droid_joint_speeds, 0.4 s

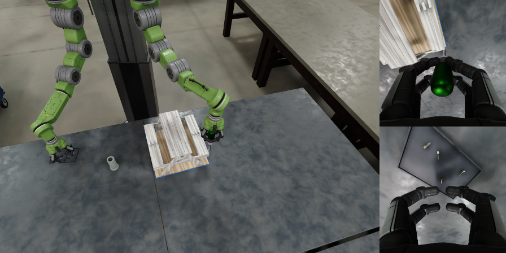R joints 14 4 52 24 157 91 8, 549 -294 796, 7 6 -100, -64 77 0, 10, tips 19 -13 130, 18 13 131, -18 13 131, -18 -13 131. L joints 34 37 35 33 52 -134 -74, 564 513 1015, 2 -4 -100, 0 100 -4, 8, tips 20 11 142, 18 -13 143, -18 -10 142, -18 13 143. Torso joints 788. Base. Camera 1208 404 1909, -62 1 -78, 0 100 0

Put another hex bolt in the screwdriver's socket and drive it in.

[0.00, 0.00, 0.00, 0.00, 0.00, 0.00, 0.00, 0.92, 0.000, 0.000, 0.000, 0.000, 0.000, 0.000, 0.000, 0.000, 0.000, 0.000, 0.000, 0.000, 0.00, -0.04, 0.01, 0.02, 0.00, 0.01, 0.00, 1.00, 0.000, 0.000, 0.000, 0.000, 0.000, 0.000, 0.000, 0.000, 0.000, 0.000, 0.000, 0.000, 0.000, 0.000, 0.000, 0.000]
